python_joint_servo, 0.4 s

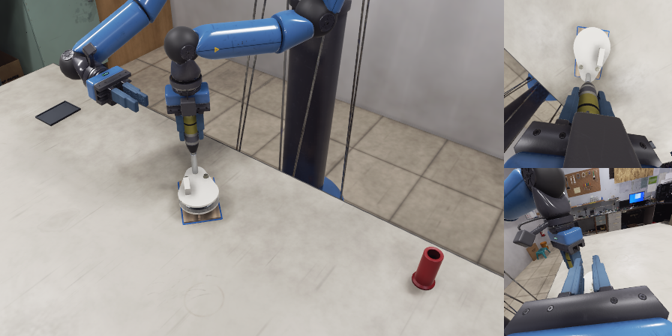R joints 13 24 43 79 -99 65, 526 -93 247, 0 99 -11, 100 0 0, 19. L joints -27 14 81 0 -95 72, 470 12 174, -1 0 -100, 71 -71 0, 33. Torso joints 845. Base. Camera 1096 659 818, -61 -46 -65, -60 80 0
right.servo_j([0.221, 0.413, 0.751, 1.377, -1.722, 1.135])
right.gripper.move(0.019)
left.servo_j([-0.478, 0.238, 1.422, 0.008, -1.661, 1.264])
left.gripper.move(0.033)
torso.move(0.845)
base.move(0.000, 0.000, 0.000)

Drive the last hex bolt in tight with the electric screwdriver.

right.servo_j([0.221, 0.418, 0.742, 1.376, -1.721, 1.132])
left.servo_j([-0.476, 0.235, 1.409, 0.011, -1.643, 1.262])
left.gripper.move(0.000)
